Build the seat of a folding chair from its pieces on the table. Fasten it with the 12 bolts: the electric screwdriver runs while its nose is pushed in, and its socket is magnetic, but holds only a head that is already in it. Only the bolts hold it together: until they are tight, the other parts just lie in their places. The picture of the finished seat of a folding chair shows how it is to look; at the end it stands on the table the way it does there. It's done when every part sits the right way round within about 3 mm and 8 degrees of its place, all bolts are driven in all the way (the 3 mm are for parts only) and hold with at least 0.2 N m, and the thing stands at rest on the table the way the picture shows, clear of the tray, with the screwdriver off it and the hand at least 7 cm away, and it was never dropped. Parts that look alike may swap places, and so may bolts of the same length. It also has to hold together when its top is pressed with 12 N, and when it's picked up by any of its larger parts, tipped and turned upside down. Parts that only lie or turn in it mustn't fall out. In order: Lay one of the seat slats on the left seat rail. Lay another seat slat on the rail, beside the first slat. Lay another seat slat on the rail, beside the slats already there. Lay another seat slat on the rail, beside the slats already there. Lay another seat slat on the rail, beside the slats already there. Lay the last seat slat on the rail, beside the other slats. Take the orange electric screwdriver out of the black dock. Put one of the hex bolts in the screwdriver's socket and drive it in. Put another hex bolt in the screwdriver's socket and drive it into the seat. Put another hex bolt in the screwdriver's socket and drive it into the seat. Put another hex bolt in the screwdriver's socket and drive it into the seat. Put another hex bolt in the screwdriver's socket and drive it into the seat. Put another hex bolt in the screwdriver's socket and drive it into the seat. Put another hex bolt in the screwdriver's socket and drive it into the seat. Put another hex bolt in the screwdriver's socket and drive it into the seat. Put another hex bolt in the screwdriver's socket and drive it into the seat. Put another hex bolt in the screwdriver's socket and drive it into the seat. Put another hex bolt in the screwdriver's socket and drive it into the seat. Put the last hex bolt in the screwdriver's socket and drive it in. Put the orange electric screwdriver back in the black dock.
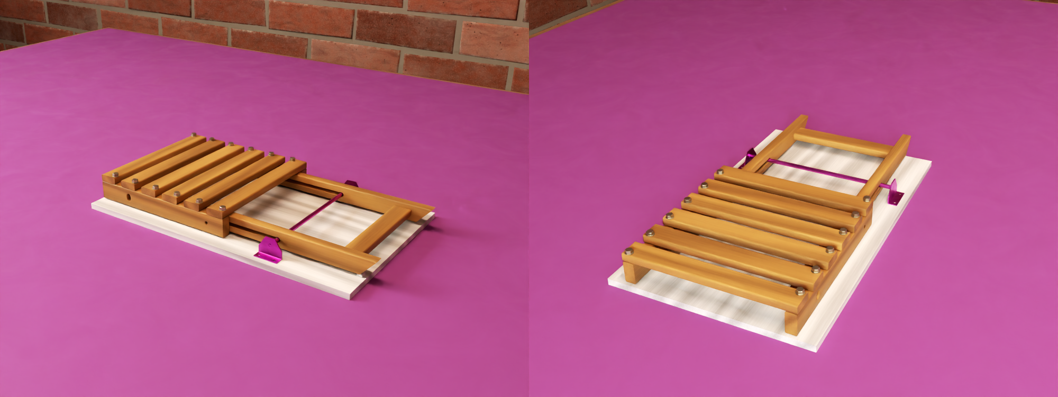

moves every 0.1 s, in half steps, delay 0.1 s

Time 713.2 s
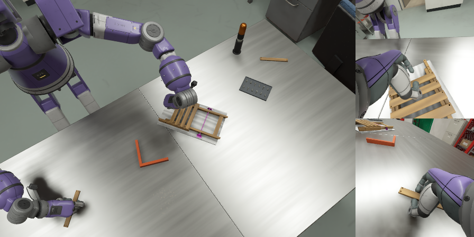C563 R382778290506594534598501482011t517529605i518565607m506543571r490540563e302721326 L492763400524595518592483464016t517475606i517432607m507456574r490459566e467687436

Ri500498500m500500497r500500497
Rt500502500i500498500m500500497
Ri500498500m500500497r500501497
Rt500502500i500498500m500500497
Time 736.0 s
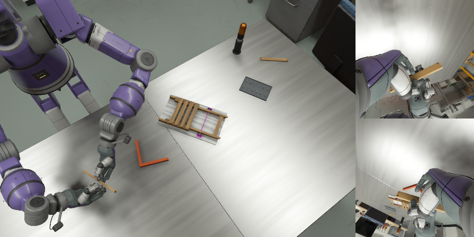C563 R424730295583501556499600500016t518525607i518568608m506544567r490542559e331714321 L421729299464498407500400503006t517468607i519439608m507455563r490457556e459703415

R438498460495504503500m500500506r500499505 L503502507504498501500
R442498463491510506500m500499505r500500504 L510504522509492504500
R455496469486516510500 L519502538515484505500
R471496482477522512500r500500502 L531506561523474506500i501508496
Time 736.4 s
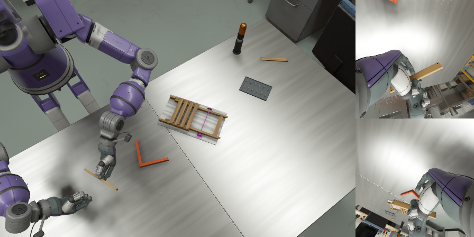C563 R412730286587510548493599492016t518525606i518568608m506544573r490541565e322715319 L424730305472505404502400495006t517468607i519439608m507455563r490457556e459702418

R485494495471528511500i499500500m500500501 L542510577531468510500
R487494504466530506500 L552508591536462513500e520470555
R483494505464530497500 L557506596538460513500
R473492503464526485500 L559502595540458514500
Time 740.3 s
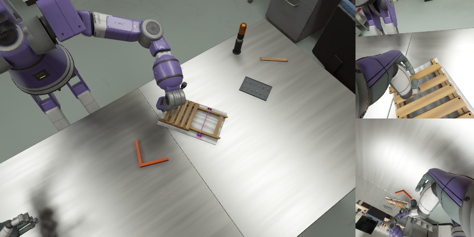C563 R377715268583501556500600500016t518525606i517568608m506544574r490541566e303701308 L484768398531595509589475462006t518468607i518438608m507455563r490457556e465690443

Li501505498
hold
hold
hold
hold
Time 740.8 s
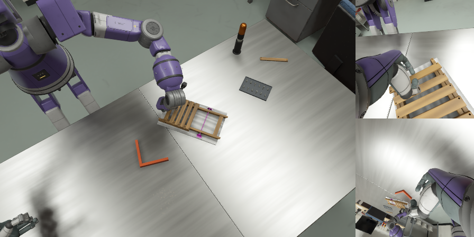C563 R377715268583501556500600500016t518525606i517568608m506544574r490541566e303701308 L484768398531595509589475462006t518467606i518438608m507455563r490457556e465690443

hold
hold
hold
Lt500495497
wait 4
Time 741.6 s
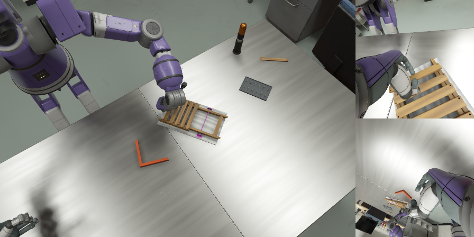C563 R377715268583501556500600500016t518525606i517568608m506544574r490541566e303701308 L484768398531595509589475462006t518468606i518438608m507455563r490457556e465690443

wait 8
Lt500495498
hold
hold
hold
hold
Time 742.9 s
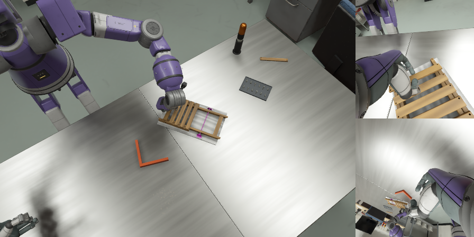C563 R377715268583501556500600500016t518525606i517568608m506544574r490541566e303701308 L484768398531595509589475462006t517468606i518438608m507455563r490457556e465690443

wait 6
Li501505497
hold
hold
hold
hold
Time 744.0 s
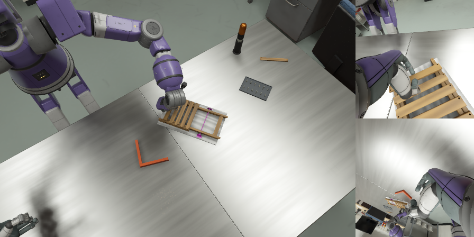C563 R377715268583501556500600500016t518525606i517568608m506544574r490541566e303701308 L484768398531595509589475462006t517468606i518439608m507455563r490457556e465690443

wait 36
Lt501494497
hold
hold
hold
hold
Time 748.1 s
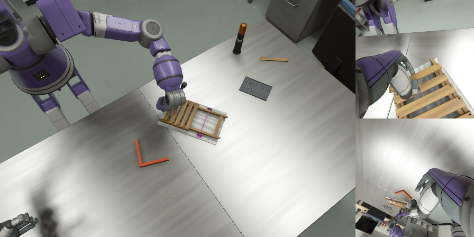C563 R377715268583501556500600500016t518525606i517568608m506544574r490541566e303701308 L484768398531595509589475462006t518468606i518438608m507455563r490457556e465690443

hold
Li501504498
hold
hold
Li500505498
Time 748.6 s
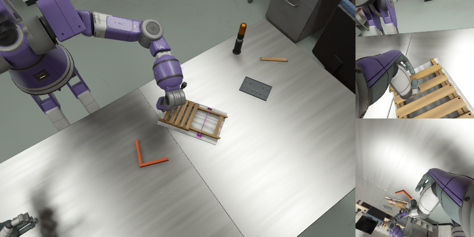C563 R377715268583501556500600500016t518525606i517568608m506544574r490541566e303701308 L484768398531595509589475462006t518467606i519438608m507455563r490457556e465690443

hold
hold
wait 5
L500500500502500500500
L500500500509500508500
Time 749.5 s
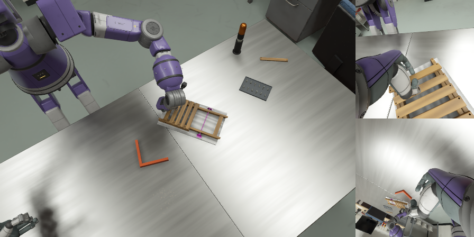C563 R377715268583501556500600500016t518525606i517568608m506544574r490541566e303701308 L484768398531595510589475462006t518467606i518438608m507455563r490457556e465690443

L500500498514500513500
L498500498510500510500t500495498
L498502500
L500502500
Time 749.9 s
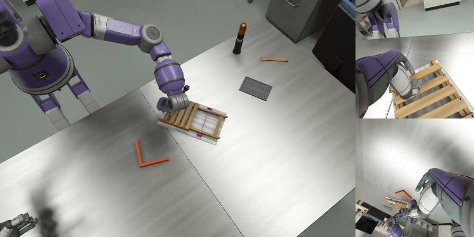C563 R377715268583501556500600500016t518525606i517568608m506544574r490541566e303701308 L484768398524596516590483461006t517468606i518438608m507455563r490457556e465692438

hold
L500502500
L500504500
hold
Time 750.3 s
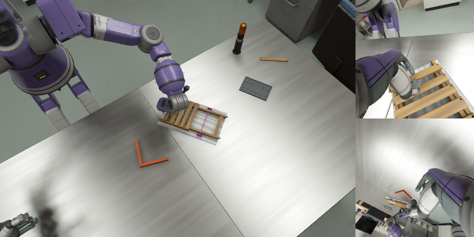C563 R377715268583501556500600500016t518525606i517568608m506544574r490541566e303701308 L484768398525596516590483461006t517468606i518438608m507455563r490457556e465693438

L500502500
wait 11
L500498500500498500500
L502494498500496500500
hold
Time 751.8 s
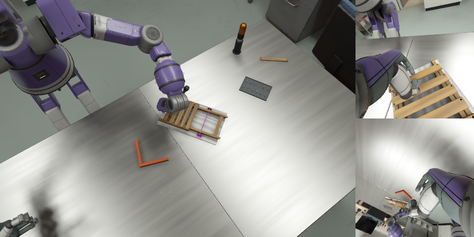C563 R377715268583501556500600500016t518525606i517568608m506544574r490541566e303701308 L484768398524596516591483462006t517468606i518438608m507455563r490457556e465693438

L502500498
L500504500
L500506500
hold
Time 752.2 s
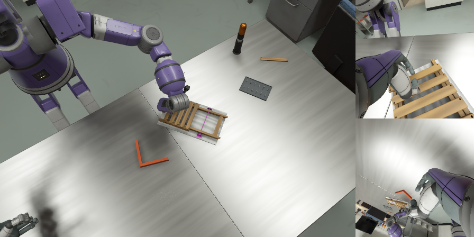C563 R377715268583501556500600500016t518525606i517568608m506544574r490541566e303701308 L484769398524596516591483462006t517468606i518438608m507455563r490457556e465693438

hold
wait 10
L500496500
L500494500
hold
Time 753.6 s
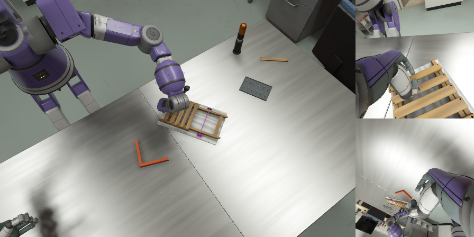C563 R377715268583501556500600500016t518525606i517568608m506544574r490541566e303701308 L484768398524596516591483462006t517468606i518438608m507455563r490457556e465693438

L500502500
L500504500
L500504500
L500504500
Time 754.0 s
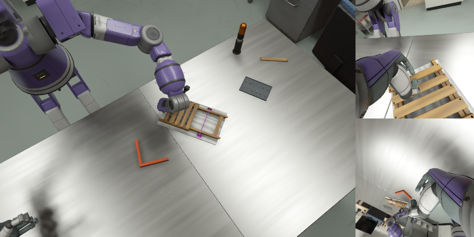C563 R377715268583501556500600500016t518525606i517568608m506544574r490541566e303701308 L484769398524596516591483462006t517468606i518438608m507455563r490457556e465693438

hold
hold
hold
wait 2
Le494508501
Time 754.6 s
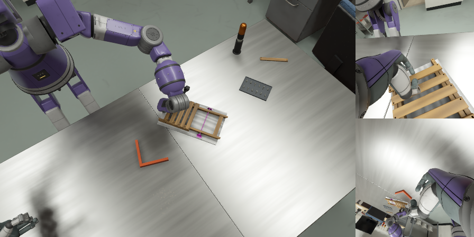C563 R377715268583501556500600500016t518525606i517568608m506544574r490541566e303701308 L484769398524596516591483462006t517468606i518438608m507455563r490457556e465693437

Lt501496498i501504498
Lt500499499i500501499
Lt500501500i500499500
Lt500502500i500498500
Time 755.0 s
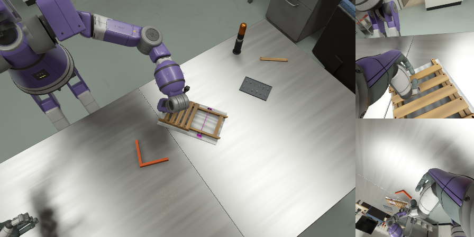C563 R377715268583500556500600500016t518525606i517568608m506544574r490541566e303700309 L484769398524596516591483462006t517468606i518438608m507455563r490457556e464694438

Lt500503501i500498500
Lt500502500i500498500m500501505r500502504
Lm500502507r500501505
L500498500m500502507r500501505
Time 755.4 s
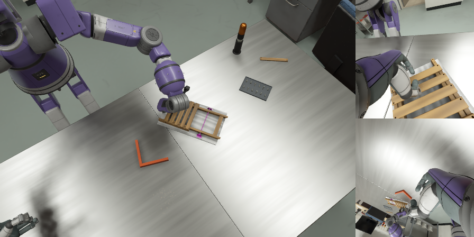C563 R377715268583500556500600500016t518525606i517568608m506544574r490541566e303700309 L484769398524596516591483462009t517470606i518436608m507457569r490459560e464694438

L500494500m500500506r500501506
L500492500r500501505
L500490500m500499503
L500486500
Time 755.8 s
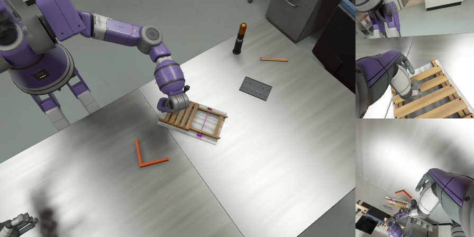C563 R377715268583501556500600500016t518525606i517568608m506544574r490541566e303700308 L484767398524596516591483462009t517470606i518435608m507456574r490460565e465693438

L501482504t500503500i500497500r500500501
L506480513t499504500i499496500
L508480522
L506484520t500502500
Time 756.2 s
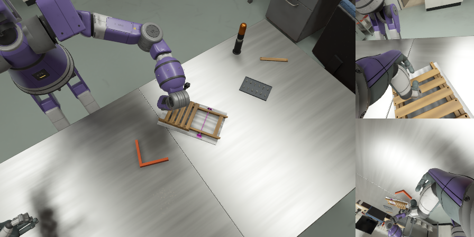C563 R377715268583500556500600500016t518525606i517568608m506544574r490541566e303700308 L485764400525596516591483462015t517474606i517432608m507456574r490460566e465691441

L504488511
hold
L500498500
hold
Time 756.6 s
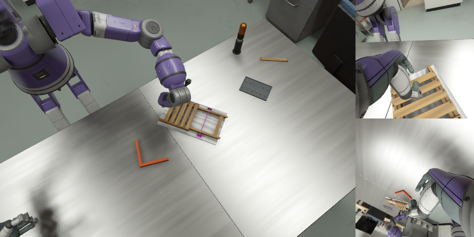C563 R377715268583501556500600500016t518525606i517568608m506544574r490541566e303700309 L485762402524596516591483462016t517475606i517432608m507456574r490460566e466690442

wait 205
L498496498498500502500
L496490497495498503500
L492484490486496508500
L487484485477492516500
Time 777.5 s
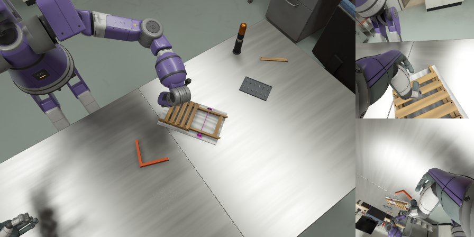C563 R377715268583500556500600500016t518525606i517568608m506544574r490541566e303700309 L484760401522597512592484464016t517475606i517432608m507456574r490460566e466689444

L478484475465488524500
L469486468454486528500
L463486460447482531500
L457486457447478533500
